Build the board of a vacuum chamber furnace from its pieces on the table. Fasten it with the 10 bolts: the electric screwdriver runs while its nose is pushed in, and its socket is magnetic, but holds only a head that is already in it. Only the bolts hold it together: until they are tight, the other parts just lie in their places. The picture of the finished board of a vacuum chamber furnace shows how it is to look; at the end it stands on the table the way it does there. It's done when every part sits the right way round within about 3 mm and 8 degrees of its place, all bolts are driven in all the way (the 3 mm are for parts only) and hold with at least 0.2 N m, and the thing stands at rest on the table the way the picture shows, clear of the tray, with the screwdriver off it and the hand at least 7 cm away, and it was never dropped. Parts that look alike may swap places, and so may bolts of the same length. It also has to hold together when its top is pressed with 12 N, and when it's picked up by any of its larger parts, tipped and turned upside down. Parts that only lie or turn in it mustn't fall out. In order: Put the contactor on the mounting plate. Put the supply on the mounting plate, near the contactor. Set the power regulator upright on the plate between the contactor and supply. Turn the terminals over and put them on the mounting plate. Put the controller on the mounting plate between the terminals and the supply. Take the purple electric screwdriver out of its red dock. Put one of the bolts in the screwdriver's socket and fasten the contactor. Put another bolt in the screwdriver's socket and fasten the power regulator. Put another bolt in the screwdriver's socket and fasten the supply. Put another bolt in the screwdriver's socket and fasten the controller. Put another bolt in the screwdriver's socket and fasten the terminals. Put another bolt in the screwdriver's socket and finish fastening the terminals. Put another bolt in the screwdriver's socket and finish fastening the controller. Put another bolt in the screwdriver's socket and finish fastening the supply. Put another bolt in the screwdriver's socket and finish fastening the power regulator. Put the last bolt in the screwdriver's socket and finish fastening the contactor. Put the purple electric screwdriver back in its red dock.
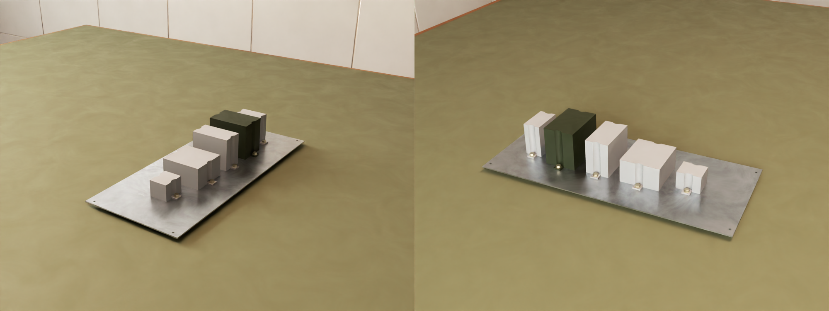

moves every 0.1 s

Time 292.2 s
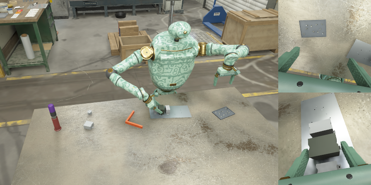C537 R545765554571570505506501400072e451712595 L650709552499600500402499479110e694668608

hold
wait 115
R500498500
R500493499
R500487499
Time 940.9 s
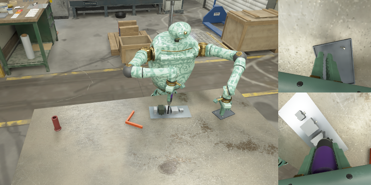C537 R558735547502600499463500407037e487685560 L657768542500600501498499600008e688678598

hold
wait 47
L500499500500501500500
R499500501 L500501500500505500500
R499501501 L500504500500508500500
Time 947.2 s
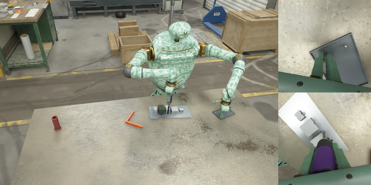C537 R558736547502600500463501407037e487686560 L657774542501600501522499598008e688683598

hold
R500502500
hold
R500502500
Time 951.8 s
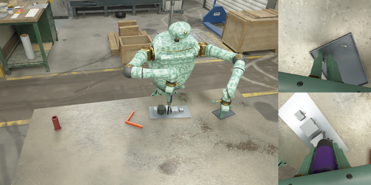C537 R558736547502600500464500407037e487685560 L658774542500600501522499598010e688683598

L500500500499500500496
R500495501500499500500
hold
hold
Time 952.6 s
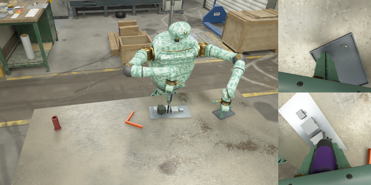C537 R558733547502600499466500406037e487683560 L658774542500600501522499598001e688683598

hold
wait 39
R500496500 L500497500
R501492499 L500493500
R502482498 L496488499499504501500
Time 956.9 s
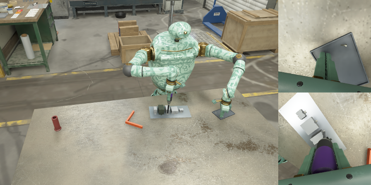C537 R558732547501600500466500406037e487683560 L658773542500600501522499598001e688682598

R502470498 L491485499499508504500
R502465497500498500500 L482486498498515507500
R502468495500497500500 L472489497496522510500
R503475493499495500500 L466492496494526513500
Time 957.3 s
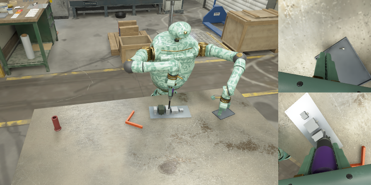C537 R559720545501600500468500405037e489675560 L650768541491600499541505591001e689681599

R504480493500494500500 L465493494492528514500
R504484492500493500500 L466493494490528513500
R504485490500493500500 L465492495488528513500
R504485490500493500500 L465491495487527513500
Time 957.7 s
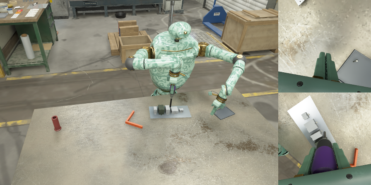C537 R560713541501600500477500403037e492670560 L635765539471596494571526565001e690685599

R505484491499494500500 L465490494486527513500
R505485492499494500500 L465490494485527512500
R505486492499493500500 L465490495483526512500
R505486491500493500500 L466490495482525511500
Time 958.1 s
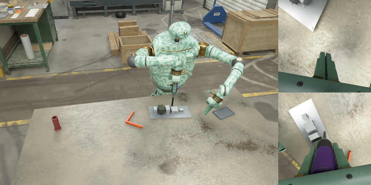C537 R562707537501600500487500401037e495666560 L621761537452587489583549526001e689691599

R505484492500493500500 L466491494481524511500
R505484492500494500500 L466492494479523511500
R504486492499494500500 L466494496478522511500
R504486493499493500500 L466493497477521511500
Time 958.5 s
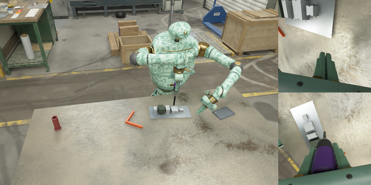C537 R564702533501600500496500400037e499661561 L607758535435574485576563481001e687699598

R505484493500493500500 L467492496476519510500
R505484493500494500500 L467491496475518510500
R505486493499494500500 L468491497474518510500
R503492494499495499500 L468490497473516509500
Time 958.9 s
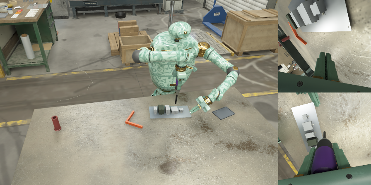C537 R566696530501600500506500400037e504657561 L593755533421558482556558441001e683709597

R502500496500497500500 L467489496472515509500
R501507498500498500500 L467489495471514509500
R501511500 L469490494471512509500
R501512501 L471490495471510508500
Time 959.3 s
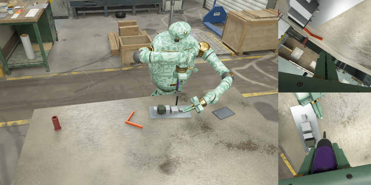C537 R567699528501600500510500400037e504659561 L579751531410539480534533412001e675721597

R500513502 L471490497471509508500
R500511502 L475491498476507507500
R499508502 L482494498483504505500
R499503501 L490497499490502502500
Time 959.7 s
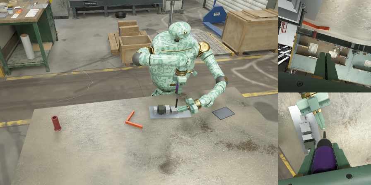C537 R567704528501600500510500400037e503662560 L569748529405523479523504403001e667730597

L495498500496500501500
hold
L500499501500500500500
hold
L500500501
hold
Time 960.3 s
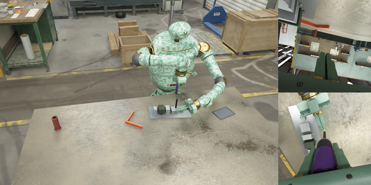C537 R567704528501600500510500400037e503662559 L568748528405521478522501403001e666731597

hold
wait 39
R501500501
R502501501
R502503502
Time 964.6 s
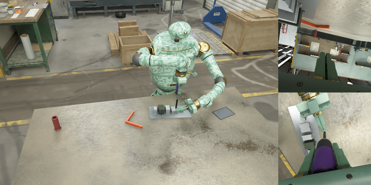C537 R568705528501600500510500400037e503663559 L568748529405521478522501403001e666731597

R502504502
R502504502 L500498501
R501502501
R500501501
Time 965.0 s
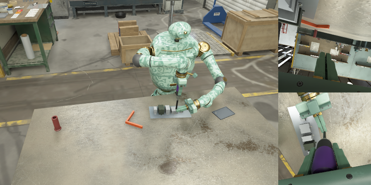C537 R568707529501600500510500400037e504664559 L568747529405521478522501403001e666731597

R500500500
R500500499500497500500
hold
R501499502500503500500
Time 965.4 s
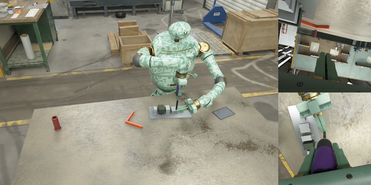C537 R568708528501600500512500401037e504664559 L568748529405522478522501403001e666731597

R501499504500507500500
R500499503500500500500
R498499500500494500500
R499499499500500500500
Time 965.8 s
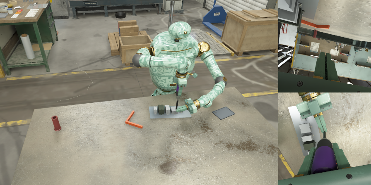C537 R568707529502600501512500401037e503664559 L568747529405521478522501403001e666731597

R501499499500506500500
R501499501499500501500
R499498503499494500500
R498498501499500500500
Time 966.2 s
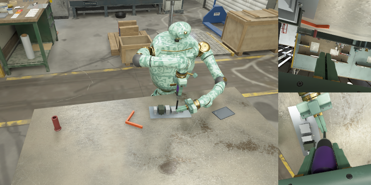C537 R568707529502600500512500401037e503664559 L568747529405521478522501403001e666731597

R499498498500505500500
R500499499500497501500
R501499501499490501500
R500499502499502500500
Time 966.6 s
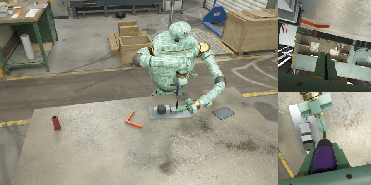C537 R568707528501600501515501401037e504664559 L568748528405521478522501403001e666731597

R500499501499515500500 L500499501
R500500501499508500500
R500500501499495500500
hold
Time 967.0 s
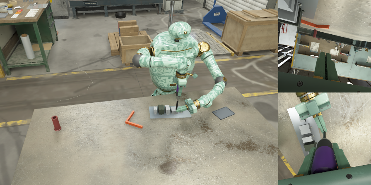C537 R568708529502600500508500400037e504664559 L568747528405521478523501403001e666731597

R499499501500497500500
hold
R500499500
hold
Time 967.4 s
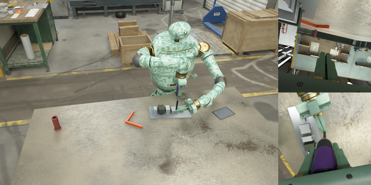C537 R568708529502600501509500400037e503664559 L568748528405521478523501403001e666731597

hold
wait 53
L500499501500500500515
L500499501500500500507
hold
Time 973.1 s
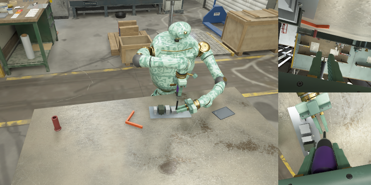C537 R568708528502600500509500400037e504664559 L568747529405521478522501403016e666731597

L500500501
hold
R499495502500501500500e500502500 L503499501
R497493504500502500500 L508497502e506498502
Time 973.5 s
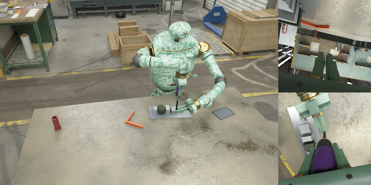C537 R568708528501600500509500400037e504665559 L568748529405521478522501403007e665730598

R490495509500506500500e489500502 L515496504503499500500
R481504513500511501500 L521501505510498499500
R472508518500517500500 L523497504518495498500
R464517525500520500500 L521502508525493497500
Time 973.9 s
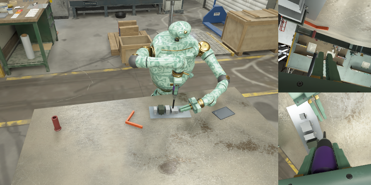C537 R561709534501600500494500400037e495667560 L576747530406526478526514405007e672727599

R463521524500521500500 L521503508529491496500
R466523522501521500500 L522505508531489496500
R475525517501516500500 L523505509531488496500
R484528513501509500500 L523506510531487496493
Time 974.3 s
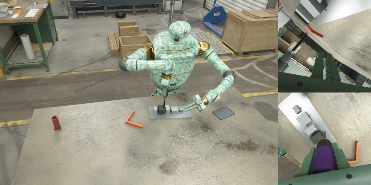C537 R548719542502600499466500406037e479675565 L585749534411541478542550424007e681717600

R493528507500504501500 L524506509531485496500
R499526502 L524505507530484496500
R501518500 L525504507529483495500
R500510500 L525505507528482495500
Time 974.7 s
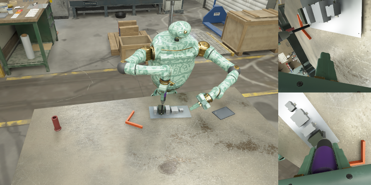C537 R546730544501600499463500407037e477681565 L594751536418553479557571458000e688707601

R499502501 L525505507527481495500
L525504507527480495500
L525504508526479495500
L524505508525478495500e508477502
